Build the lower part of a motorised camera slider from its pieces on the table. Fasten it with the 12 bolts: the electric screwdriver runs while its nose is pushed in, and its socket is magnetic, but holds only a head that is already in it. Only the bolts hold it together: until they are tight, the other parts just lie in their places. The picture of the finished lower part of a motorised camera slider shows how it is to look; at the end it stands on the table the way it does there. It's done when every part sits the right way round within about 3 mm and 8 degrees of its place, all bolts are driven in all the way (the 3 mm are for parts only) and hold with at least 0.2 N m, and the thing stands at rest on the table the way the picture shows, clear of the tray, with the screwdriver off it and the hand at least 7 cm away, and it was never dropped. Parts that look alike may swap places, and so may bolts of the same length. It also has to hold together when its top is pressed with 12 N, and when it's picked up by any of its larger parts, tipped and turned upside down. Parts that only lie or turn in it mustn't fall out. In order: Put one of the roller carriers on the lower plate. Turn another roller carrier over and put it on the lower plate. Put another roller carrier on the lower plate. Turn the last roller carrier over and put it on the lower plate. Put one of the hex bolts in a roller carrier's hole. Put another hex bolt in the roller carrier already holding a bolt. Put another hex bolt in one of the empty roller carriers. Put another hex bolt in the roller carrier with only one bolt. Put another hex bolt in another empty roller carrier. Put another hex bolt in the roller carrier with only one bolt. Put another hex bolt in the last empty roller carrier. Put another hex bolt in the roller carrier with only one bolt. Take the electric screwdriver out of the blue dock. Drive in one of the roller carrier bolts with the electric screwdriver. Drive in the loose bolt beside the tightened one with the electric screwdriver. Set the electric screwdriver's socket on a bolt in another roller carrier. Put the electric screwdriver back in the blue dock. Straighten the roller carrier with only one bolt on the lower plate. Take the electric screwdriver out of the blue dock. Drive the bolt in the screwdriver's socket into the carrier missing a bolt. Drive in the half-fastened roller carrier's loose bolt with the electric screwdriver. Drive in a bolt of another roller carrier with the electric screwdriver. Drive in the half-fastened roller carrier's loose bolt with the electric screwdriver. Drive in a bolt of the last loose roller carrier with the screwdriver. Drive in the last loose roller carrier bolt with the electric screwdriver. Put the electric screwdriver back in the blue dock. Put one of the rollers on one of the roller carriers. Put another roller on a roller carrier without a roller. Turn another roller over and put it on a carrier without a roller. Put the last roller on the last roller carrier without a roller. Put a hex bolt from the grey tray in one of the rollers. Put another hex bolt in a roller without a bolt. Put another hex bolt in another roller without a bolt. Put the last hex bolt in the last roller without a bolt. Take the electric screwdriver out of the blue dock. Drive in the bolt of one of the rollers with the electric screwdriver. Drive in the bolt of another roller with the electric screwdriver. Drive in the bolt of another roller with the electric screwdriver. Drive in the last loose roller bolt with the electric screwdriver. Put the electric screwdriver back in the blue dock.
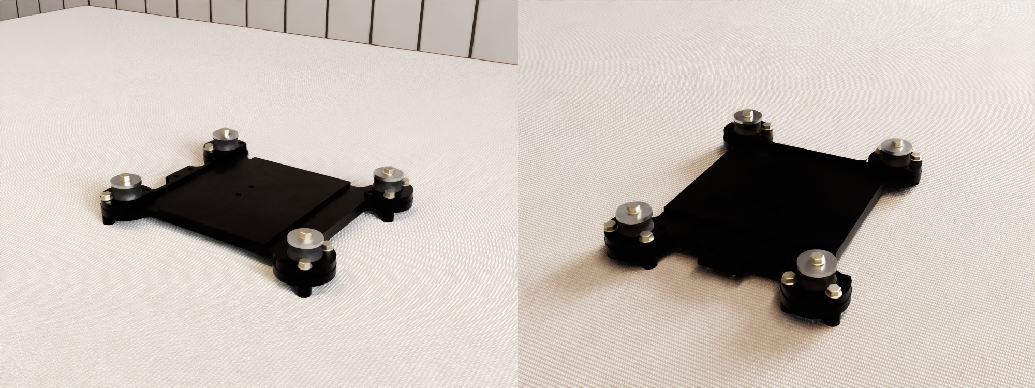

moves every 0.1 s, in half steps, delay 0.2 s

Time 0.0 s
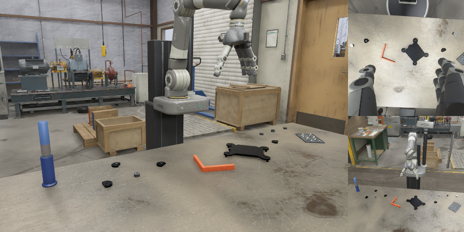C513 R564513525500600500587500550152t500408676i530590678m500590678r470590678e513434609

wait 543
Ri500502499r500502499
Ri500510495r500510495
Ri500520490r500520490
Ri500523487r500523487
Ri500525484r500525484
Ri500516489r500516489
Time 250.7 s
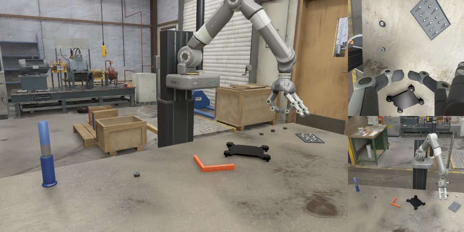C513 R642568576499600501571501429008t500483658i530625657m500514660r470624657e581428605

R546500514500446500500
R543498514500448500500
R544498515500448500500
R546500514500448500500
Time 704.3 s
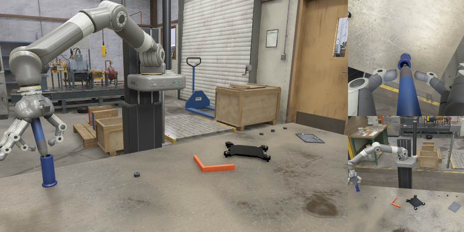C513 R390573454512599495432504427039t500467658i530624657m500530660r470625657e437459526

hold
hold
hold
hold
hold
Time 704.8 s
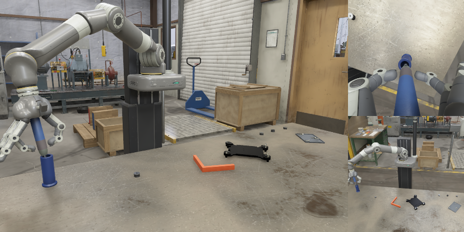C513 R389574455516599495432507427039t500467658i530624657m500530660r470625657e434461527

hold
hold
R499500498
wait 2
R500498500
hold
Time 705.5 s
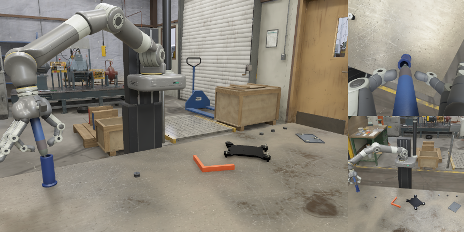C513 R389574454516599495432507427039t500467658i530624657m500530660r470625657e434461527

hold
Rt500506500m500495500
hold
Rm500495500
Rt500503500m500495500
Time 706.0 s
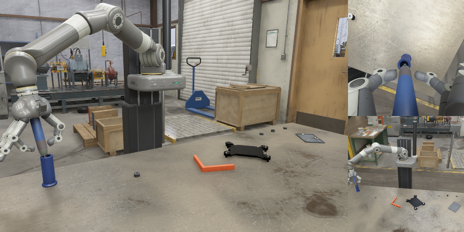C513 R389574454516599495432507427036t500469658i530624657m500528660r470625657e434461527

Rt500497500m500495500
Rt500497500m500495500
Rt500500499m500498499
Rt500508497i500497503m500490495r500496503
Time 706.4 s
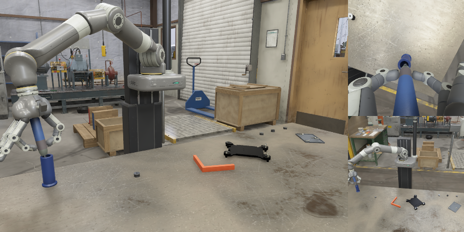C513 R389574454516599495432507427028t500472658i530624657m500523660r470625657e434461527

Rt500514494i500493506m500482490r500493506
Rt500516493i500493506m500478487r500493506
Ri500492506r500492506
Rt500516493i500492506m500476487r500492506
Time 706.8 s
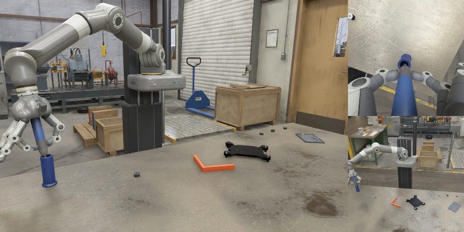C513 R389574454516599495432507427024t500473657i530622659m500521659r470621660e434461527

Ri500492506r500492506
Ri500492505r500492505
Ri500492505r500492505
Ri500493504r500492505
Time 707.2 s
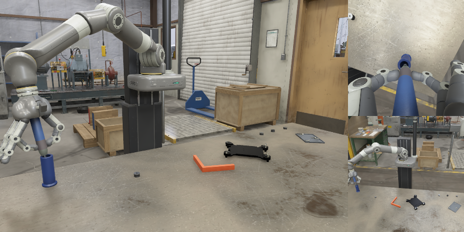C513 R389574454516599495432507427023t500474657i530611668m500521659r470611668e434461527

Ri500493504r500492505
Ri500494503
Ri500495503r500496502
Ri500496502
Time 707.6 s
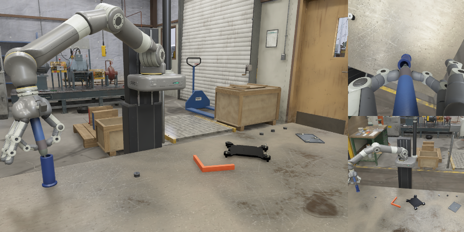C513 R389574454516599495432507427023t500474657i530604672m500521660r470603673e434461527

Ri500496502
Ri500498501r500499500
Ri500498500r500498500
Rr500498501
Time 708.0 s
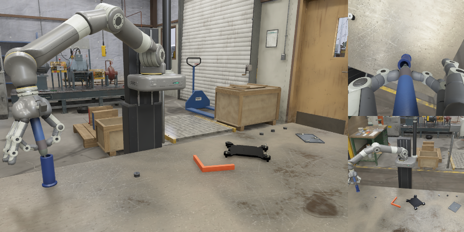C513 R389574454516599495432507427023t500474657i530596676m500521660r470597675e434461527

Ri500498500r500497501
hold
Ri500499501
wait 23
R502496499501500502500
R502492499
R506492498502500506500
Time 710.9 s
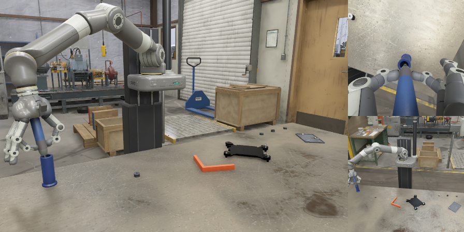C513 R389574454516599495432507427023t500474657i530595677m500521660r470594676e434461527

R509494498502500512500m500475486
R513494497502500512500
R514496498502500512500
R512498498503498513500
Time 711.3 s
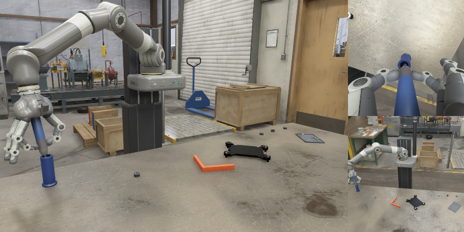C513 R390573454511599496431505427023t500475657i530595677m500521660r470594676e437459526

R513498497503498513500
R512496498503500513500
R510496499502500512500
R510498499502500509500
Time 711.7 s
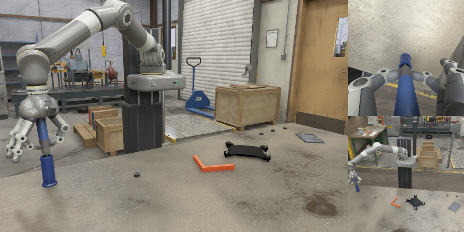C513 R393573453501600498432499427023t500474657i530595677m500521660r470594676e446457524

R506502500
R503504500501500502500
R500504500
hold
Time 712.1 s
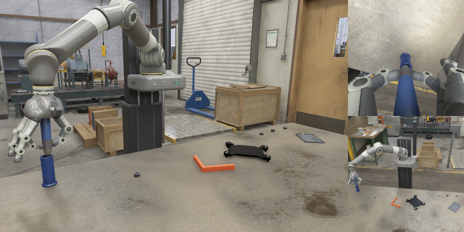C513 R394573453496600500432497427023t500474657i530595677m500521660r470594676e449456523

hold
hold
hold
hold
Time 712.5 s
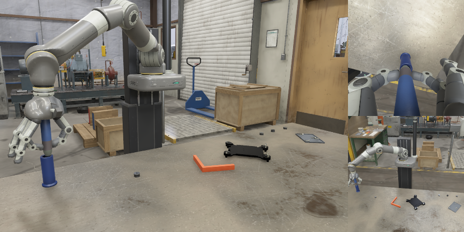C513 R394573453495600500432497427023t500475657i530595677m500521660r470594676e449457523

hold
R500500500t500513494m500478488
Rt500505498m500490496
Rt500499500m500500501
Rt500498500m500501500
R501502502t500497500m500502500
Rt500496500m500503499
Rt500490501i500512493m500512500r500513494
Ri500517491r500520489
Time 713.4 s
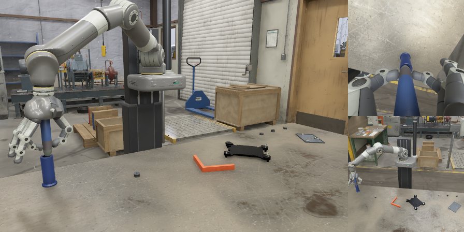C513 R394573453495600500432497427028t500472657i530595677m500523660r470594676e449457523

Rt500495501i500517490m500508500r500520488
Rt500499500i500516489r500515490
Ri500514489r500512491
Ri500511491r500508493
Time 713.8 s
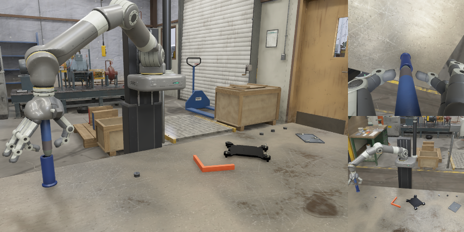C513 R394573453495600500432497427047t500464658i530611668m500534660r470613666e449457523

Ri500507495m500499500r500505496
Rr500503497
Rr500505496
hold
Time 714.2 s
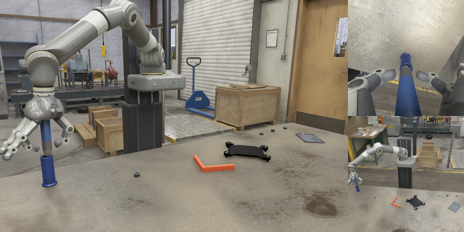C513 R394573453495600500432497427046t500464658i530624657m500534660r470621660e449457523

Rr500503497
Rr500501499
hold
hold
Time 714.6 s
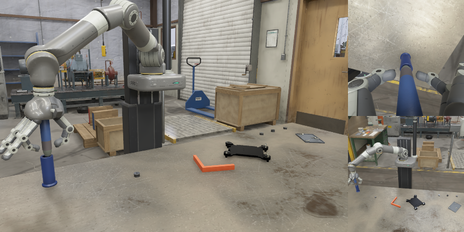C513 R394573453495600500432497427046t500464658i530624657m500533660r470625657e449457523

R500498500i500500499
R500488500
R500472500i500501499
R501460502
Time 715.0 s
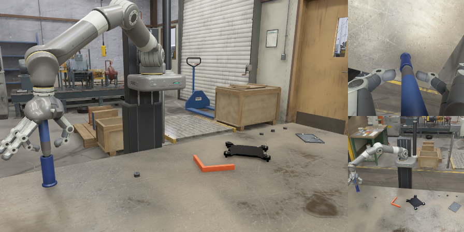C513 R394573453495600500432497427046t500464658i530623658m500533660r470625656e449456523

R503454500
R502448499
R502444499
R502436499
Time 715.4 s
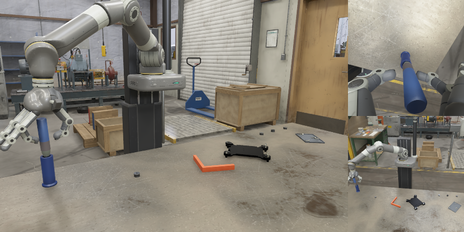C513 R394564453495600500432497427046t500464658i530625656m500533660r470625656e450451526

R502430499
R502424499
R505422496
R528442500500502500500
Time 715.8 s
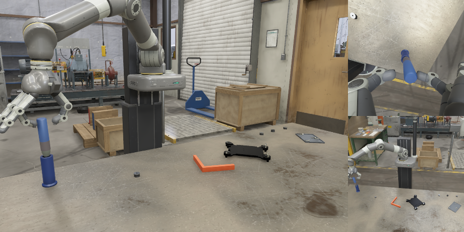C513 R395551453495600500432496427046t500464658i530625657m500533660r470625656e451446528

R559470502500506500500t500501500m500497500
R585500504503508500500t500500501i500499501m500498499r500499501
R596520505503508500500t500504499i500495504m500492497r500496504
R597530507500508500500t500508497i500493506m500486494r500493506
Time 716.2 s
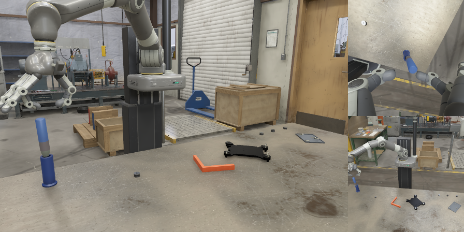C513 R404539453495600499429496429044t500465658i530625657m500532660r470625656e459438532

R597532510500510500500t500502500i500501499m500500501r500500499
R597530512500510500500
R595528517499508498500
R595528522499508498500r500503498
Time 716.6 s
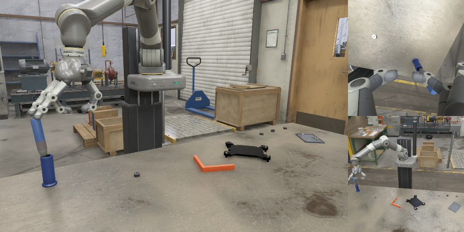C513 R425545454495600500424496435032t500469657i530622660m500525658r470621660e472435535

R593526529500508500500r500501500
R592528535500508500500
R590528539500508500500r500499501
R587526544502508499500
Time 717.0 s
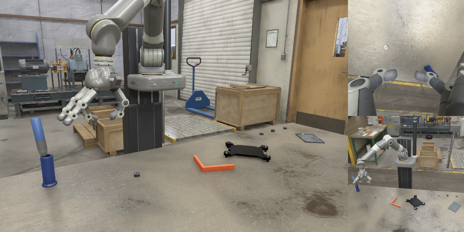C513 R444551459495600499421496439039t500467658i530624657m500530660r470626656e480432538

R586526546500508497500
R584528547499508498500
R584528550500508500500
R584526550500508500500
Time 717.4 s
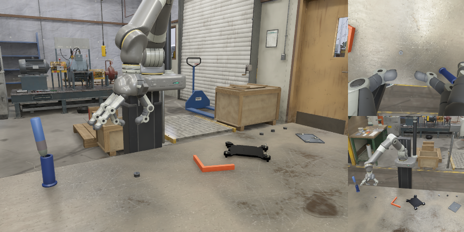C513 R464557468496600499417496444039t500467658i530624657m500530660r470624657e491428544

R584526550500508500500
R584526550500508500500
R585526551500508500500e550502528
R585526551500508500500
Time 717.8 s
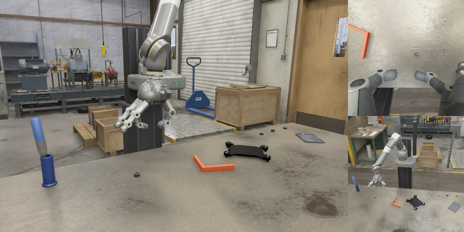C513 R483563479495600499414495450039t500467658i530625657m500530660r470624657e501426550

R585528551502508499500
R582528551502508499500
R582528551499508498500
R581526555499508498500
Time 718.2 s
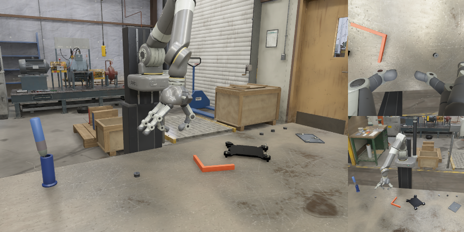C513 R504570492495600500410495457039t500467658i530625657m500530660r470624657e514427558

R580526558500508500500
R577526560500506500500
R576524562500506500500
R574522566499508498500
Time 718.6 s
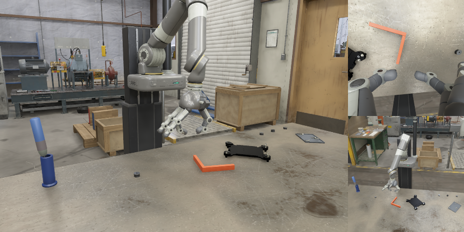C513 R522576504495600499407495462039t500467658i530625657m500530660r470624657e524429566

R571522568499508498500
R569522570500506500500
R568522571500506500500
R565522574500506500500
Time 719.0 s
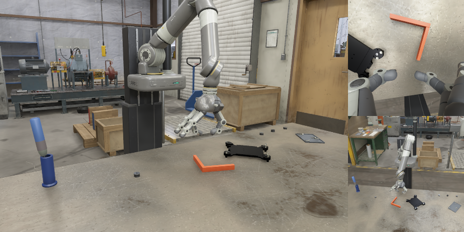C513 R537581517495600499406495467039t500467658i530625657m500530660r470624657e531430573

R563522575500506500500
R563522575499506498500
R563520575499506498500
R559518570502506499500
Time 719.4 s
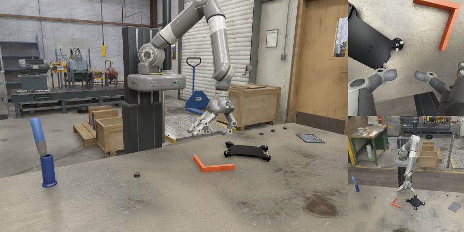C513 R552586533495600499404495472039t500467658i530625657m500530660r470624657e540433585

R552518561502506499500
R539514543
R522506526500502500500
R509502511
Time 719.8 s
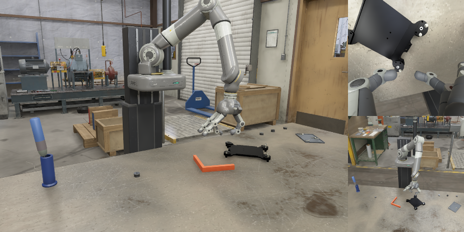C513 R566590550495600499403495477039t500467658i530625657m500530660r470624657e546438598

hold
hold
hold
hold
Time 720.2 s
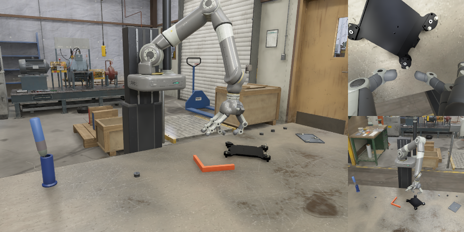C513 R568591552495600499403495478039t500467658i530625657m500530660r470624657e547438599

hold
hold
hold
hold
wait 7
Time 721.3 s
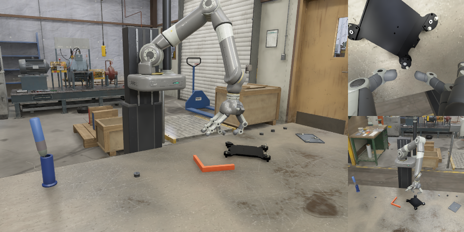C513 R568591552495600499403495478039t500467658i530625657m500530660r470624657e547438599

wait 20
R500502500
R500512497
R499522493
R499530493
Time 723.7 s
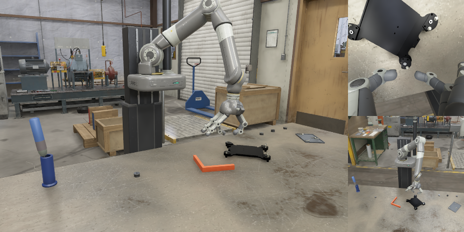C513 R568592552495600499403495478039t500467658i530625657m500530660r470624657e548439598

R499532493
R499526496
R500520497
R500516500
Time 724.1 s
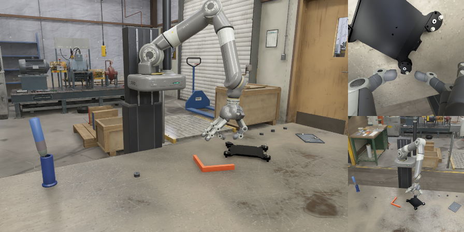C513 R568597550495600499403495478039t500467658i530625657m500530660r470624657e550443596

R499512498
R497508500
hold
hold
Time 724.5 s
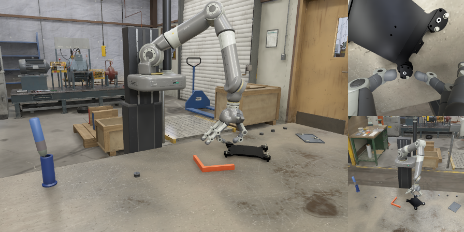C513 R568601550495600499403495478039t500467658i530625657m500530660r470624657e551446594

hold
Rt500509500m500491500
Rt500502499m500498499
Rt500503499i500494505m500496498r500496503
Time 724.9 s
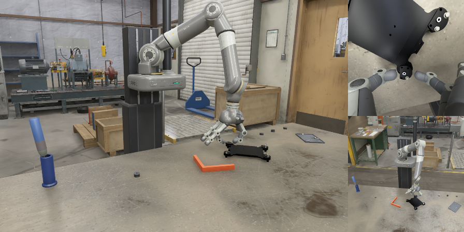C513 R568602550495600499403495478037t500468658i530625657m500529660r470624657e551446594

Rt500502499i500493506m500497499r500493506
Ri500493506m500497499r500493506
Ri500492506r500492506
Rt500502500i500492506m500498500r500493506
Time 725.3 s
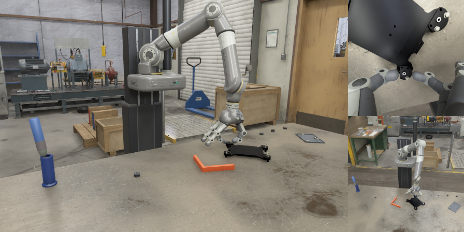C513 R568602550495600499403495478028t500472657i530619662m500524659r470619662e551446594

Rt500502500i500492506r500494504
Ri500493505m500498500r500495504
Rt500502500m500498500r500497502
Rt500502500i500498501m500498500r500498501
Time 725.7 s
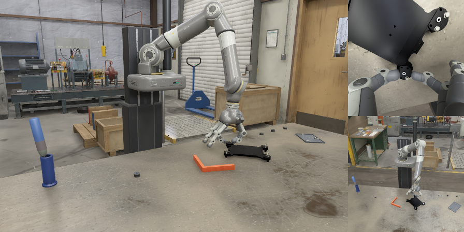C513 R568602550495600499403495478025t500474658i530611668m500522659r470612667e551446594

Rt500502499m500498500r500501499
Rt500503499i500499500r500499500
Ri500498501m500497499r500498501
Rr500497502
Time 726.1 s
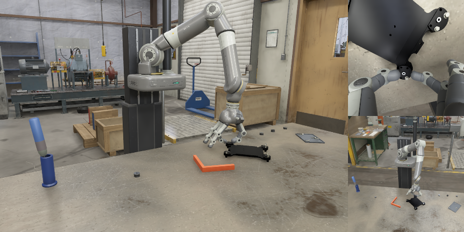C513 R568602550495600499403495478023t500475657i530607670m500522659r470610668e551446594

Rr500496502
hold
hold
hold
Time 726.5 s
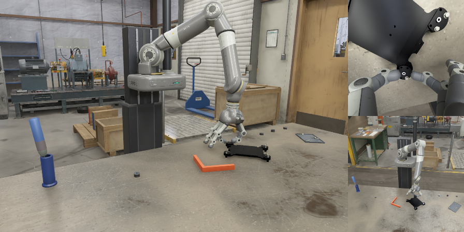C513 R568601550495600499403495478023t500475658i530606671m500521659r470606671e551446594

hold
hold
hold
hold
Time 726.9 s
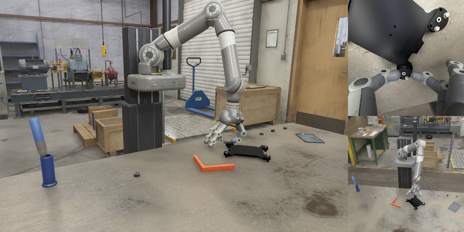C513 R568601550495600499403495478023t500475658i530605671m500521659r470605671e551446594

hold
hold
hold
hold
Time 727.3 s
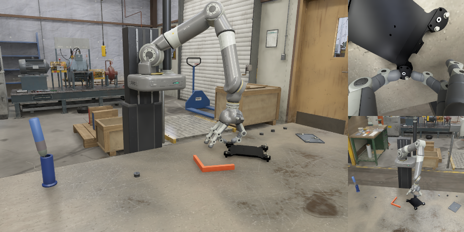C513 R568601550495600499403495478023t500475658i530605671m500521659r470605671e551446594

hold
hold
hold
hold
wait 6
